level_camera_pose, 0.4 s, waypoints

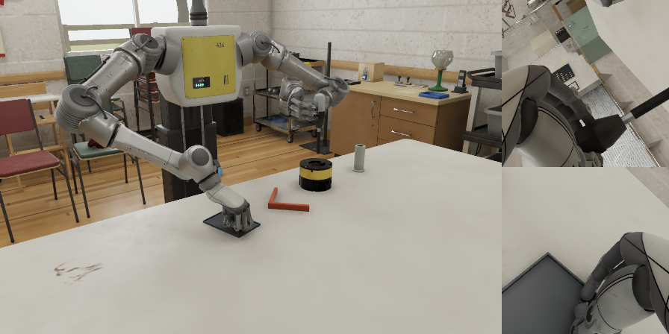R -51 575 1037, 3 100 6, 87 0 -49, 0, tips 18 39 122, 19 63 124, 7 47 80, -11 43 71. L 208 295 1280, 70 12 -70, 71 -4 70, 27, tips 15 -26 134, 25 -70 135, 6 -70 135, -10 -69 131. Base. Camera 583, -1 35 94, 100 2 0
R487644509503600506587500451000t500500500i500500500m500500500r500500500 L552574570570512430571496570027t500500500i500500500m500500500r500500500 B500500500

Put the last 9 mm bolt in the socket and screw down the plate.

Rt500501500 L552574570570512430571496570012t494470490i499514495m500507498r499505499
